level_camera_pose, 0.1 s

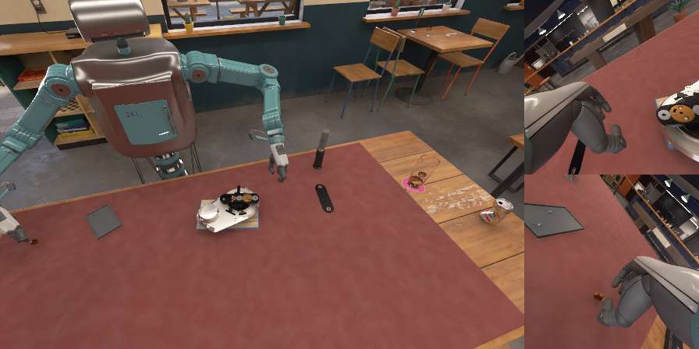R -864 805 468, 2 100 -1, 77 -2 -63, 15, tips 17 25 106, 17 67 107, 6 44 73. L 58 703 680, -12 98 -17, -49 9 87, 18, tips 17 -24 106, 17 -70 108, 6 -44 74. Base. Camera 850, 0 71 70, 100 -1 0
R284701367502600499577498437015t500500500i500500500m500500500 L515676420488598483451509587018t500500500i500500500m500500500 B500500500

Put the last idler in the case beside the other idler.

R285703367502600499578498438009t501505498i501496499m500500497
